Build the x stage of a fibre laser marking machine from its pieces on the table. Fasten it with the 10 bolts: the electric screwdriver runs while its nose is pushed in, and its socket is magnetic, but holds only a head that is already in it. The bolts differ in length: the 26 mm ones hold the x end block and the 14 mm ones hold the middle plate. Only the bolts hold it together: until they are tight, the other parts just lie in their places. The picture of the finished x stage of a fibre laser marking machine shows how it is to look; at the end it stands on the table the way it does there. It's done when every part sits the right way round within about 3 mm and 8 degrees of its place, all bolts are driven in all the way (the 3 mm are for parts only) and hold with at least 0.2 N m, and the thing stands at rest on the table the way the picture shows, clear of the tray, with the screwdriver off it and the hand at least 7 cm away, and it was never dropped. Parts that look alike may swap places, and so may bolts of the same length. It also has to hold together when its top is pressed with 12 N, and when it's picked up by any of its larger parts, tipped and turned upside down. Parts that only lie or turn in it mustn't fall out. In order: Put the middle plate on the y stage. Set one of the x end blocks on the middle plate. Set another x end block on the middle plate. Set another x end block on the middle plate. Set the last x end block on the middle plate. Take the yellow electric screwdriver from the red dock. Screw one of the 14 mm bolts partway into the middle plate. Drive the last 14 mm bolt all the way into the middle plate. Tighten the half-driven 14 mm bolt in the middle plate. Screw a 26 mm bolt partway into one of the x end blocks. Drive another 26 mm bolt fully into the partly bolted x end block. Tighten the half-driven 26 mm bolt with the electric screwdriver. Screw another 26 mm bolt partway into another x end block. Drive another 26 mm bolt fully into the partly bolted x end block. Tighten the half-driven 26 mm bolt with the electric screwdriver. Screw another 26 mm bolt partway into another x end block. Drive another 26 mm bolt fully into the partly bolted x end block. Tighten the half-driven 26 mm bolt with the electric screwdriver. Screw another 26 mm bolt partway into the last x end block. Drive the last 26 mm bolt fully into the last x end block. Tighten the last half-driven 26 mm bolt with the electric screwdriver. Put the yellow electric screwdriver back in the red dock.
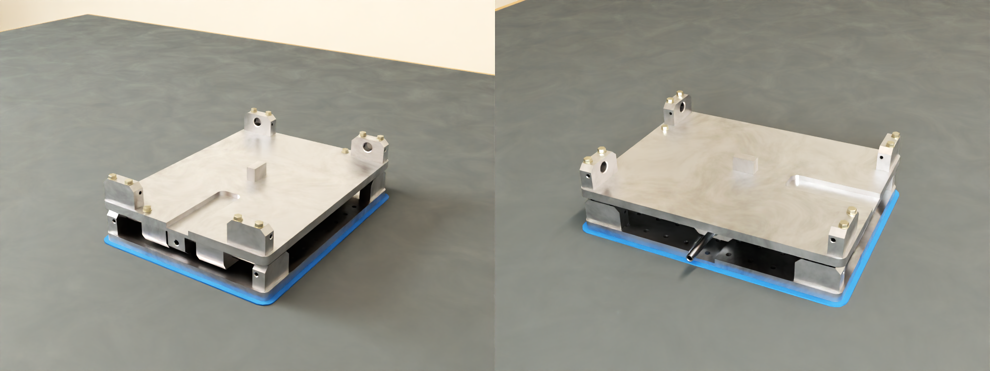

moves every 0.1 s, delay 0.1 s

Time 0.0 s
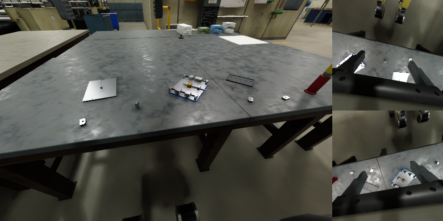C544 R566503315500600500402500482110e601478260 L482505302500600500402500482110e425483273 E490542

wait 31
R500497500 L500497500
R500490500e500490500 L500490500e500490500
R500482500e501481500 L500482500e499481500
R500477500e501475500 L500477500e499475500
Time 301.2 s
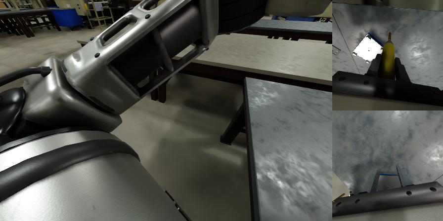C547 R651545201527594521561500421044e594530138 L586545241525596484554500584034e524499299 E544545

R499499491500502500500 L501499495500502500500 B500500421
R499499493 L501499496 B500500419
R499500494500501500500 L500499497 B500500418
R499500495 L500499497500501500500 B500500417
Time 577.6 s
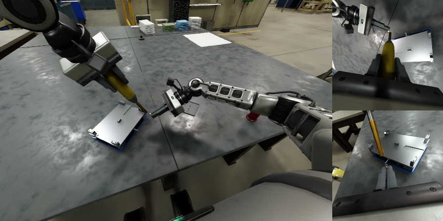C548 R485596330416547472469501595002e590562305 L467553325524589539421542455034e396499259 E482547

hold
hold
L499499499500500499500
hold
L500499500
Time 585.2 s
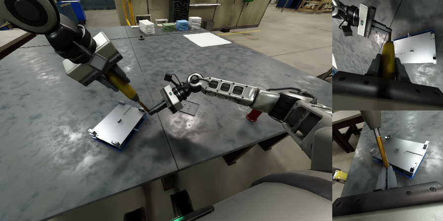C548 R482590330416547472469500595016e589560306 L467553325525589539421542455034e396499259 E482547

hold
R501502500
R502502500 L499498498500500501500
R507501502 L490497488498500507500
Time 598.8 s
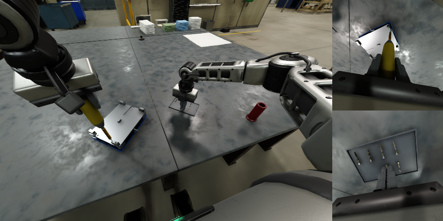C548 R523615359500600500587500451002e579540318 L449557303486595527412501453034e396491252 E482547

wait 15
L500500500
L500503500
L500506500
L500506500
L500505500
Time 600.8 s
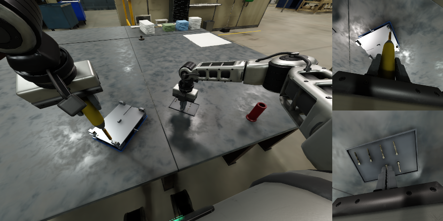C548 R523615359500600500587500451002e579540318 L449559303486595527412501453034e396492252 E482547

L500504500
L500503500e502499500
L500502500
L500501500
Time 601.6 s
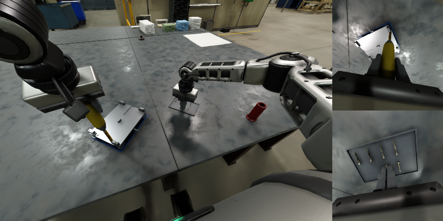C548 R523615359500600500587500451002e579540318 L449561303486595527412501453034e396492253 E482547

hold
hold
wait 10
R500500499499499501500
R499493498499497502500 L500502500
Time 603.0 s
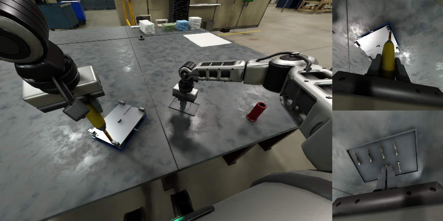C548 R523615359500600499588500452002e579540317 L449561303486595527412501453034e396492253 E482547

R497486497499494503500 L500503500
R494485495498488505500 L500504500
R491489493496483507500 L500505500
R489492491496479509500 L500505500
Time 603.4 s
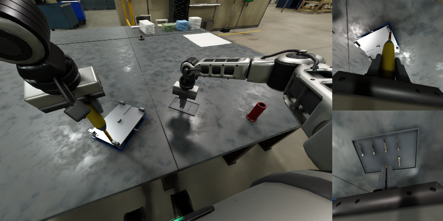C548 R521609357493600496594506467002e581539317 L449562304486595527412500453034e396492253 E482547

R487494490497476511500
R487495489498475512500
R487495489499475513500
R487496489500475514500
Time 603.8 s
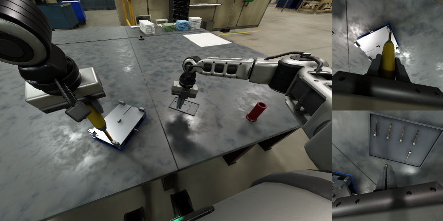C548 R515606352478597487597522503002e583541316 L449562304486595527412500453034e396492253 E482547

R486495490501475515500
R486495490503476515500
R487495489504476516500
R487495489505477516500e505504496
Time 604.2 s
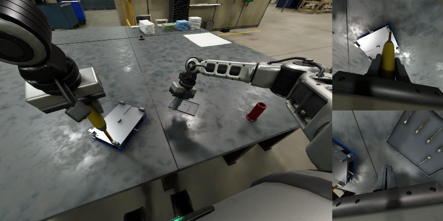C548 R509604347463591480582542539002e585544314 L449562304486595527412500453034e396492253 E482547

R486494490506478517500
R486495490507478517500
R487495490508478517500
R487494490509479518500
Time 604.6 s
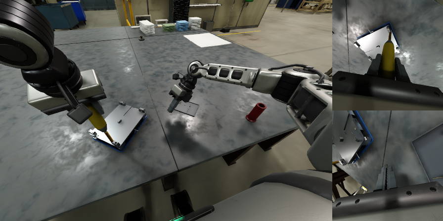C548 R503603343448582474551554567002e587548312 L449563304486595527412500453034e396492254 E482547

R487494490511481518500
R487494490512482518500
R487494490513482519500
R487494490514483519500 L500504500
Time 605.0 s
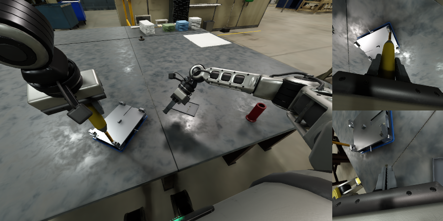C548 R497600338435570471514549586002e589552310 L449563304486595527412500453034e396492254 E482547

R487494491515484519500
R487494491516486518500
R487495491517487518500
R487495491517488517500
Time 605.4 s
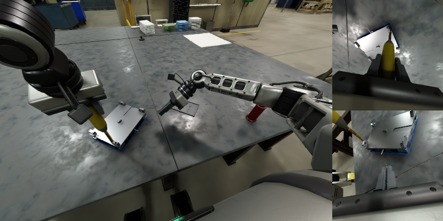C548 R492597334423558471484526595002e591557307 L449563304486595527412500453034e396492254 E482547

R486496491516490516500
R485499492513493513500 L500500499
R486502493509495509500 L500498499
R491502496505497504500 L500499500
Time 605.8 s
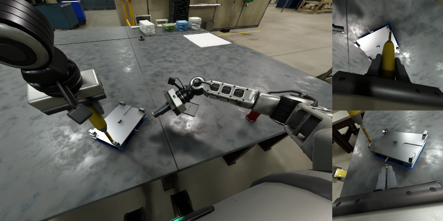C548 R485597331416547472469502595002e590563304 L449563303486595527412500453034e396492253 E482547

L500499500
hold
hold
hold
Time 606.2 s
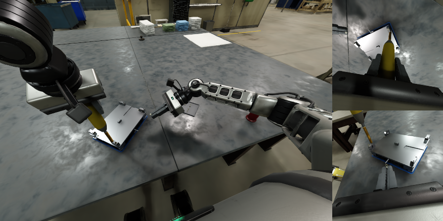C548 R485597330416547472469501595002e589563304 L449563303486595527412500453034e396492253 E482547

hold
hold
hold
hold
R500500499
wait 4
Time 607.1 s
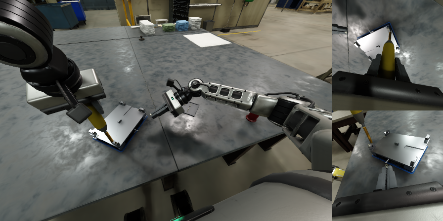C548 R485597330416547472469501595002e590563304 L449563303486595527412500453034e396492253 E482547

hold
L500500499
L500502499
L500504499
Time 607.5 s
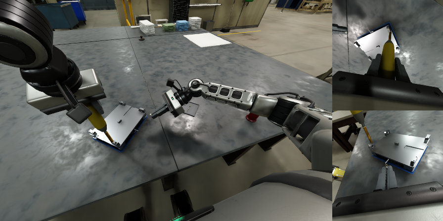C548 R485597330416547472469501595002e589563304 L449563303486595527412500453034e396492253 E482547

L500505500
L500505500
hold
hold
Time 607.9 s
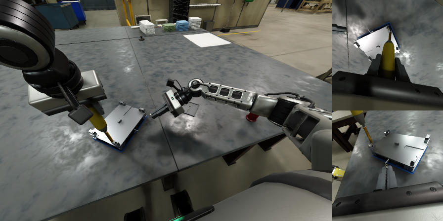C548 R485597330416547472469501595002e589563304 L449564304486595527412500453034e396493254 E482547

hold
hold
hold
hold
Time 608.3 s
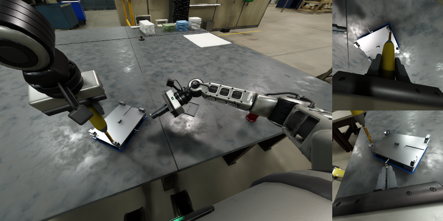C548 R485597330416547472469501595002e589563304 L449564304486595527412500453034e396493254 E482547

L500504500
hold
hold
hold
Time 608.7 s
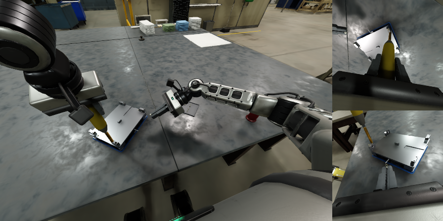C548 R485597330416547472469501595002e589563304 L449564304486595527412500453034e396493254 E482547

hold
hold
L500504499
hold
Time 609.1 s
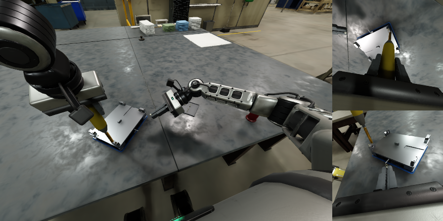C548 R485597330416547472469501595002e589563304 L449564303486595527412500453034e396493254 E482547

hold
hold
hold
hold
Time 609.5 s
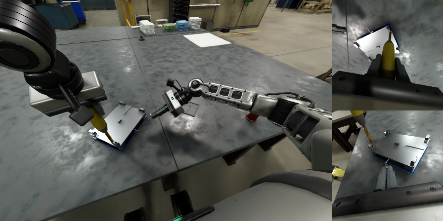C548 R485597330416547472469501595002e589563304 L449564303486595527412500453034e396493254 E482547

L499504500
hold
hold
L500504499
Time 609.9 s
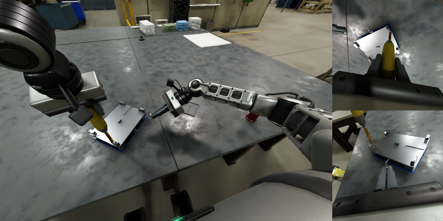C548 R485597330416547472469501595002e589563304 L449564304486595527412501453034e396493254 E482547

hold
hold
hold
L500504500
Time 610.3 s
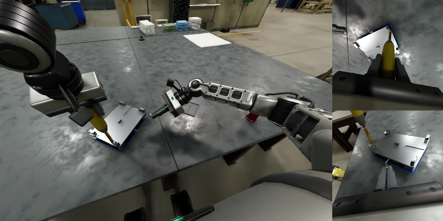C548 R485597330416547472469501595002e589563304 L449564303486595527412501453034e396493254 E482547

hold
hold
hold
hold
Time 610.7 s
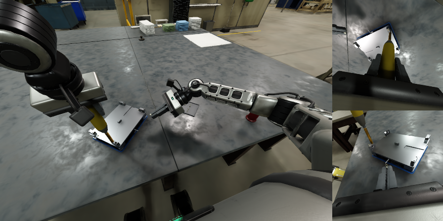C548 R485597330416547472469501595002e589563304 L449564304486595527412500453034e396493254 E482547

hold
hold
hold
hold
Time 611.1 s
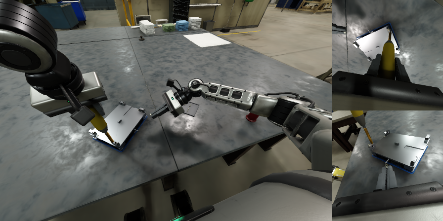C548 R485597330416547472469501595002e589563304 L449564304486595527412500452034e396493254 E482547

hold
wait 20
L500502499
L500499499
L500495500
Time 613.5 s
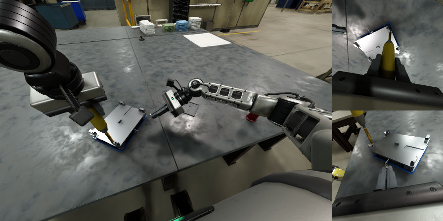C548 R485597330416547472469501595002e589563304 L449564303486595527412500453034e396493254 E482547

L500492500
L500489500
L501490499
L502494499
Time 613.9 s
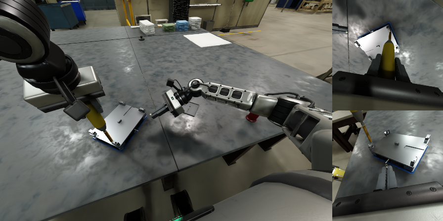C548 R485597330416547472469501595002e590563304 L449561303486596526412500453034e396492253 E482547

L504496499
L505497498
L506499497
L506500497
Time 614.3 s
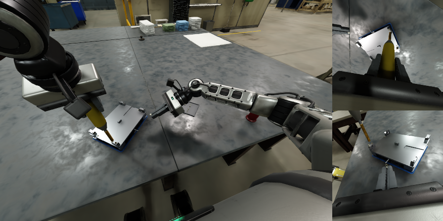C548 R485597330416547472469501595002e590563304 L451560302486596526412500453034e397491254 E482547

L506500498
L505500498
hold
hold
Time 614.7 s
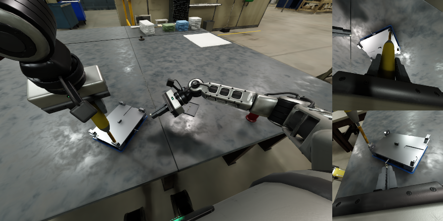C548 R485597330416547472469501595002e590563304 L453560302486596526412500453034e398491255 E482547

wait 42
L500502500
L500504500
L500504500
L501502500
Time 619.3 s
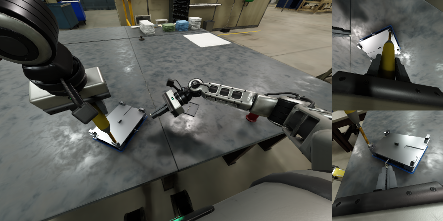C548 R485597330416547472469501595002e590563304 L453562302486595526412500453034e398491255 E482547

L501501500
L500501500
hold
hold
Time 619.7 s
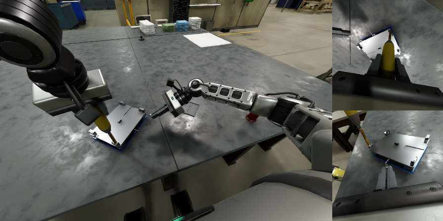C548 R485597330416547472469501595002e589563304 L453562302486595526412500453034e398491255 E482547

hold
hold
hold
hold
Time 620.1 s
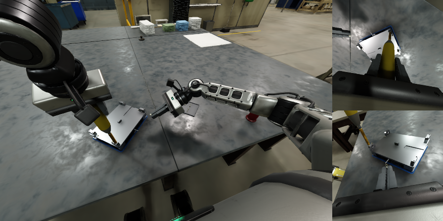C548 R485597330416547472469501595002e589563304 L453562302486595526412500453034e398491255 E482547

hold
hold
hold
hold
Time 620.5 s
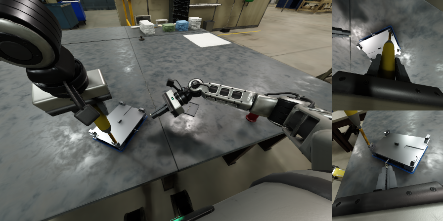C548 R485597330416547472469501595002e589563304 L453562302486595526412500453034e398491255 E482547

hold
hold
hold
hold
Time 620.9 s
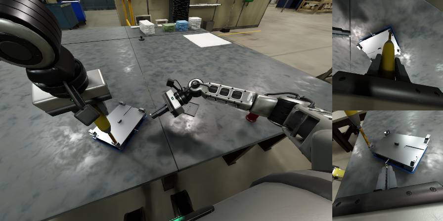C548 R485597330416547472469501595002e589563304 L453562302486595526412500453034e398491255 E482547

hold
L500501500
hold
L500503500
